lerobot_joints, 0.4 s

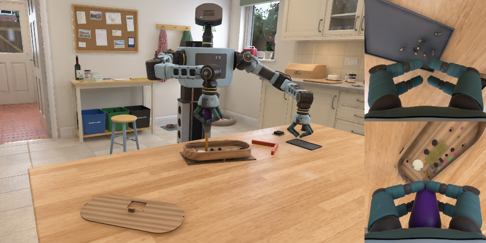R joints 81 36 -80 74 83 -94 -3, 560 -211 919, -4 0 -100, 76 64 -3, 1, tips 19 -9 107, 19 9 107, -19 11 107, -19 -11 107. L joints 28 60 -38 92 64 -83 54, 458 382 779, 1 -2 -100, -82 -57 0, 7, tips 19 12 109, 19 -12 109, -19 -12 109, -19 12 109. Torso joints 681. Base. Camera 1621 -702 1228, -91 32 -25, 33 94 2
{"right_j1.pos": 80.6, "right_j2.pos": 35.6, "right_j3.pos": -80.1, "right_j4.pos": 73.8, "right_j5.pos": 82.5, "right_j6.pos": -93.9, "right_j7.pos": -2.7, "right_grip.pos": 1, "right_thumb_x.pos": 18.6, "right_thumb_y.pos": -8.7, "right_thumb_z.pos": 106.8, "right_index_x.pos": 18.6, "right_index_y.pos": 8.8, "right_index_z.pos": 106.6, "right_middle_x.pos": -18.6, "right_middle_y.pos": 10.6, "right_middle_z.pos": 106.8, "right_ring_x.pos": -18.6, "right_ring_y.pos": -10.7, "right_ring_z.pos": 106.7, "left_j1.pos": 27.6, "left_j2.pos": 59.9, "left_j3.pos": -38.4, "left_j4.pos": 91.6, "left_j5.pos": 64.2, "left_j6.pos": -82.8, "left_j7.pos": 54.2, "left_grip.pos": 6, "left_thumb_x.pos": 18.6, "left_thumb_y.pos": 11.9, "left_thumb_z.pos": 108.8, "left_index_x.pos": 18.6, "left_index_y.pos": -11.6, "left_index_z.pos": 108.7, "left_middle_x.pos": -18.6, "left_middle_y.pos": -11.7, "left_middle_z.pos": 109.2, "left_ring_x.pos": -18.6, "left_ring_y.pos": 11.9, "left_ring_z.pos": 109.1, "t1.pos": 680.6, "forward.pos": 0.0, "left.pos": 0.0, "turn_left.pos": 0.0}

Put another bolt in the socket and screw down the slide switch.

{"right_j1.pos": 80.8, "right_j2.pos": 34.4, "right_j3.pos": -80.1, "right_j4.pos": 72.0, "right_j5.pos": 82.4, "right_j6.pos": -93.9, "right_j7.pos": -3.3, "right_grip.pos": 0, "right_thumb_x.pos": 18.5, "right_thumb_y.pos": -1.3, "right_thumb_z.pos": 100.9, "right_index_x.pos": 19.6, "right_index_y.pos": -1.1, "right_index_z.pos": 99.5, "right_middle_x.pos": -17.6, "right_middle_y.pos": -2.5, "right_middle_z.pos": 96.8, "right_ring_x.pos": -17.6, "right_ring_y.pos": 2.3, "right_ring_z.pos": 95.6, "left_j1.pos": 27.5, "left_j2.pos": 59.9, "left_j3.pos": -38.4, "left_j4.pos": 91.7, "left_j5.pos": 64.2, "left_j6.pos": -82.8, "left_j7.pos": 54.1, "left_grip.pos": 7, "left_thumb_x.pos": 18.6, "left_thumb_y.pos": 11.8, "left_thumb_z.pos": 108.8, "left_index_x.pos": 18.6, "left_index_y.pos": -11.5, "left_index_z.pos": 108.8, "left_middle_x.pos": -18.6, "left_middle_y.pos": -12.3, "left_middle_z.pos": 109.1, "left_ring_x.pos": -18.6, "left_ring_y.pos": 12.1, "left_ring_z.pos": 109.0, "t1.pos": 680.7, "forward.pos": -0.1, "left.pos": 0.0, "turn_left.pos": 0.0}
